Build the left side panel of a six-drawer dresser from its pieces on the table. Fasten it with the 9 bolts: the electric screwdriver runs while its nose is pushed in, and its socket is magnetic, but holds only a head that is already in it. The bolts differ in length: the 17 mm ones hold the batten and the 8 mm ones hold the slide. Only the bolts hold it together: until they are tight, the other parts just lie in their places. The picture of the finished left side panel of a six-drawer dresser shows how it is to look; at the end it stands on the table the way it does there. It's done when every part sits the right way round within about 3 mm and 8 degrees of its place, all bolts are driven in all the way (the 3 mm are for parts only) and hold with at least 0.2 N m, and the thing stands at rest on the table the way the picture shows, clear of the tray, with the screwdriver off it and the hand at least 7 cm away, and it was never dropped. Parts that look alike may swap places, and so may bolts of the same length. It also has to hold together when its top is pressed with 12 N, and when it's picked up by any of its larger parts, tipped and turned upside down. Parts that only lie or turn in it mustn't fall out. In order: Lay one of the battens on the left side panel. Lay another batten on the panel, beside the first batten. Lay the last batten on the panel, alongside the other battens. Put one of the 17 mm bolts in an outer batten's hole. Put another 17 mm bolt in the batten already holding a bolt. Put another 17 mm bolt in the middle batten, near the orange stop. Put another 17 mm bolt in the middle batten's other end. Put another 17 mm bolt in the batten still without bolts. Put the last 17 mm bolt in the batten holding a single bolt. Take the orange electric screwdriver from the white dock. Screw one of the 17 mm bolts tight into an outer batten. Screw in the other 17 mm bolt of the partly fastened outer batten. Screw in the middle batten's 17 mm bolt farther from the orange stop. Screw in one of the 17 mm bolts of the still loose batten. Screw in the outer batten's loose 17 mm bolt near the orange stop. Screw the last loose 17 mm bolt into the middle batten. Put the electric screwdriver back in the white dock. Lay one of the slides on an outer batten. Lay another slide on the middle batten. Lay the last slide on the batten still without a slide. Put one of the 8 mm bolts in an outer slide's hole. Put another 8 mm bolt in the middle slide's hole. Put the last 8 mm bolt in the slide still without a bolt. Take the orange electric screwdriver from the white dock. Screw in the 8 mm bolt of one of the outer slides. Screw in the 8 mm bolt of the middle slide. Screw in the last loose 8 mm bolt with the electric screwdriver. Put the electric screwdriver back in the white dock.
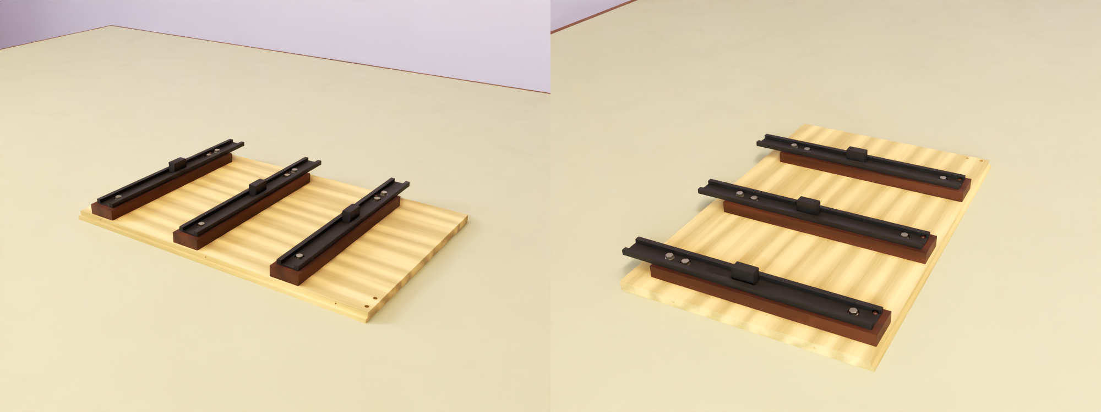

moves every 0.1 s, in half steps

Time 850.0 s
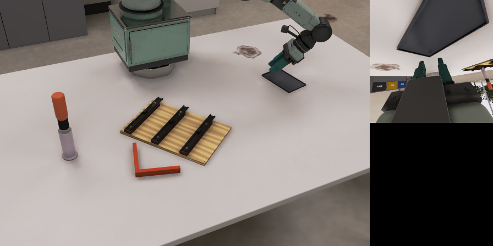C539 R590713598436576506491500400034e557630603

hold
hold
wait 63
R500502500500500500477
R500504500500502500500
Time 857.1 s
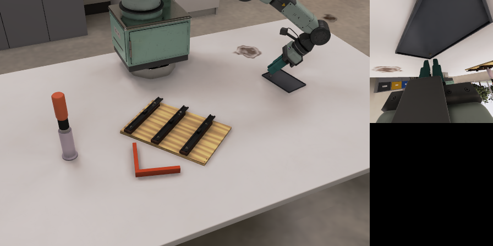C539 R589715598436576510485500401011e557630602

R496514500500506500500
R497514499500504500500
R500512500
R500512500
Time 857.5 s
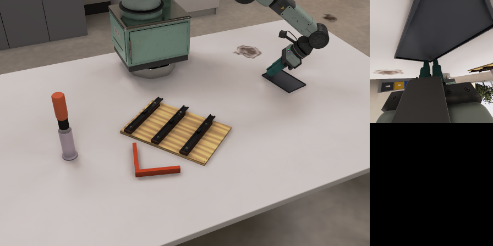C539 R589718598436576512482500402011e556632601

R500510500
R500506500
R500504500
hold
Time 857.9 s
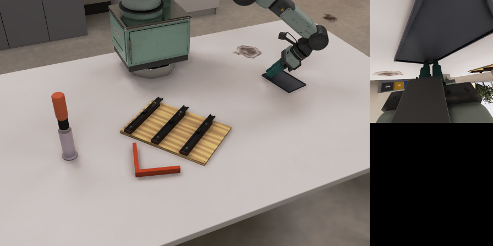C539 R589719598436576512482500402011e556634601

R500502500499500498489
hold
R500500500500500500500
hold
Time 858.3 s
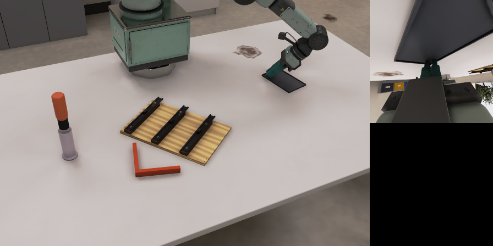C539 R589719598437577512482500402006e556633601

hold
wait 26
R500496500
R499492498500496500500
R499490498500490500500
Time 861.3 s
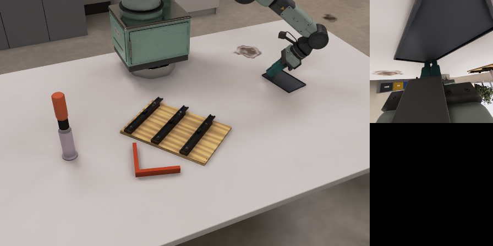C539 R589718598437577511484500401006e556632601

R499490498500482500500
R499490498500468500500
R501488497500458500500
R503492496500450500500
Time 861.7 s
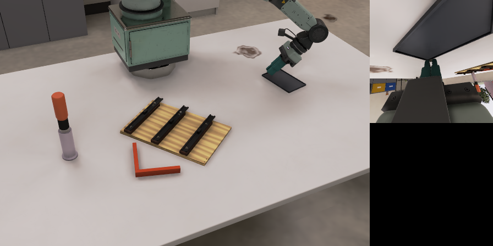C539 R589716598436577495509501400006e557629606

R503498494500444500500
R503502494498440501500
R503500494498440501500e499466556
R504500495500440500500
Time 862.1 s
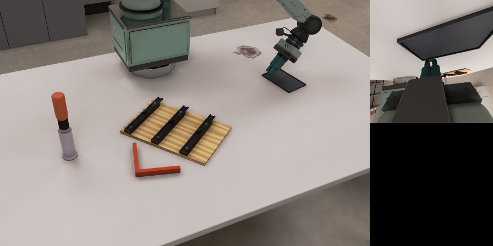C539 R589716596444576467551500414006e557624616

R505500497500440500500
R505500497500442500500
R504500495499444498500
R505502497499452498500
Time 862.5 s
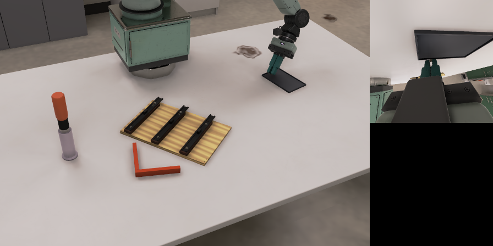C539 R590716595463576447582500443006e555614625

R503504498500464500500
R503508501500476500500
R503510501500484500500
R500510500
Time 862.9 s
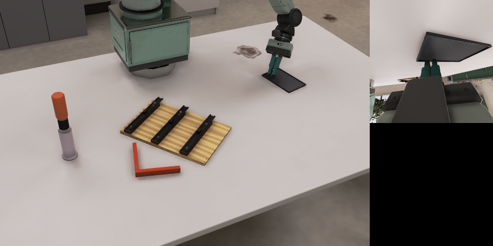C539 R591718595472576442590500457006e554611629

R500508500
R500506500
R500504500500500500514
R500502500500500500507
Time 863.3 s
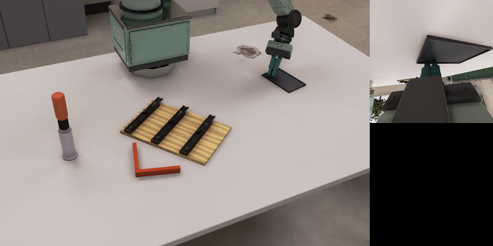C539 R591719595472576442590500457007e554612629

R500500500
hold
hold
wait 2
R500498500
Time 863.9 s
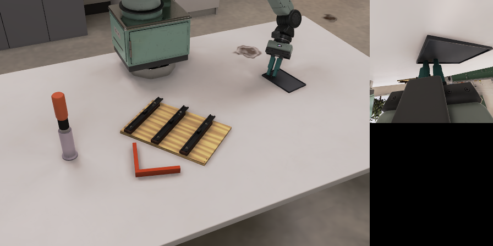C539 R591719595472576442590500457013e554612629

R500494500
R500490500497500502500
R501486502493500504521
R502488503485500506500
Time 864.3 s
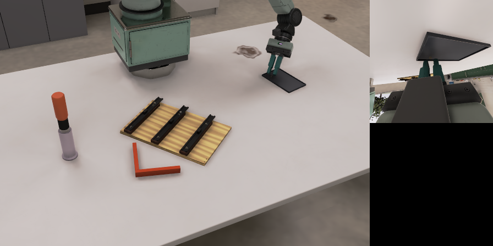C539 R591717596471574439590500457015e554612630

R499488503478500510500
R499492503471500514500
R502494503469500515500
R503494505469500515500
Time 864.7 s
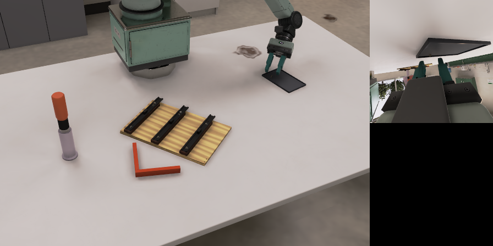C539 R592715596465556425590500457034e554623636

R502494503473500513500
R499498503480500509500
R500498500488500507500
hold
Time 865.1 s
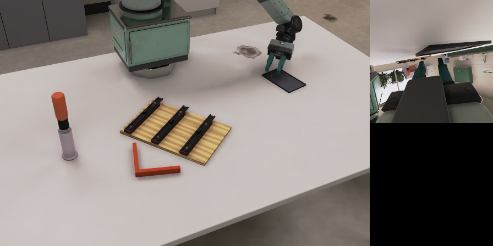C539 R592714597461544419590500457034e553635638

R500500500498500501500
hold
hold
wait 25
R500500500500500500495
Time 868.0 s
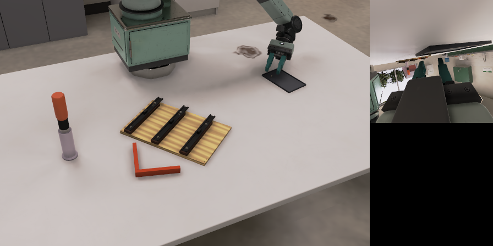C539 R592714597461544419590500457034e553635638

R502504499
R502508499500498500495
R500512500500498500495
R500512500500500500495
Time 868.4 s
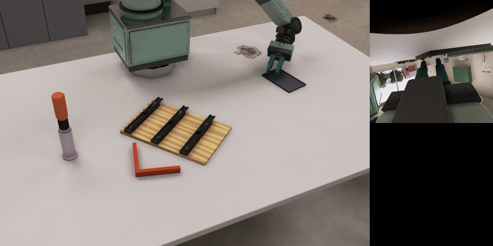C539 R592716597462544419591500458022e553637638

R500512500500500500495
R500512500500500500495
R498510501500500500495
R500506500500500500495
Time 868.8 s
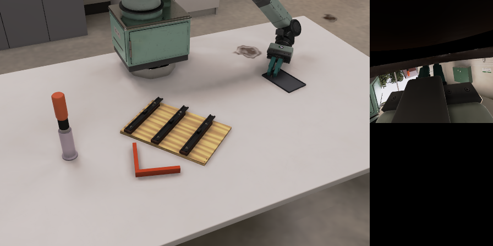C539 R592718597462544419591500458012e552640638

R500504500500500500497
hold
hold
R500502500500500500497
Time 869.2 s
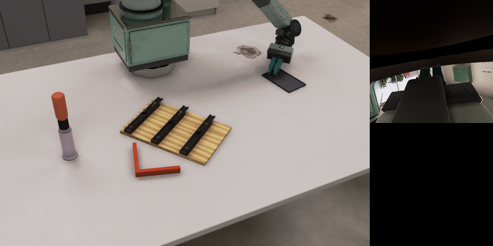C539 R592718597462544418591500458006e552640638

hold
R500502500502500499497
hold
hold
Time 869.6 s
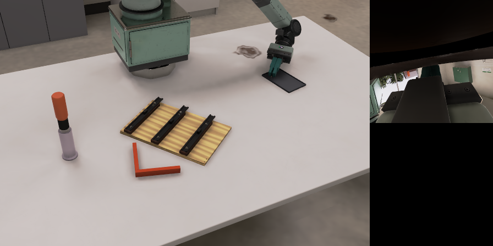C539 R592718597462544419591500458005e552640638

hold
hold
R497502499500500500505
hold
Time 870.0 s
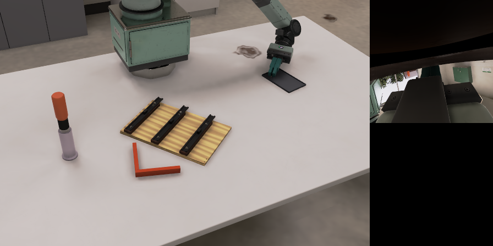C539 R592718597462544418591500458005e552640638

R500502500
hold
hold
hold
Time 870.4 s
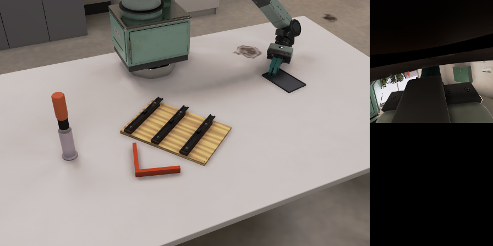C539 R592718597462544418591500458005e552640638

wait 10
R500500500
R500496500
R498490497
R491480489503500498500
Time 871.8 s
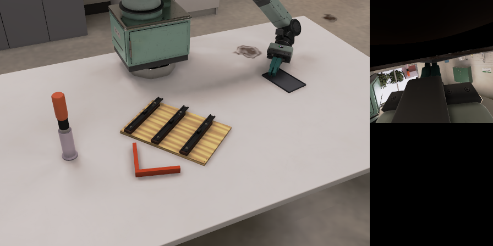C539 R592718596462544419591500458005e553638638

R483472477507500496500
R472468465511500496500
R459468452515502494500
R447470438520502491500
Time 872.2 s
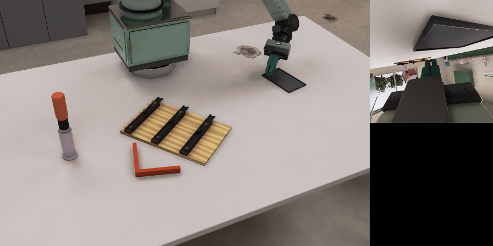C539 R586711589464551422591500458005e553620636

R440474428524502489500
R431478421525502488500
R431484424525502488500
R431486424525502488500e481420442
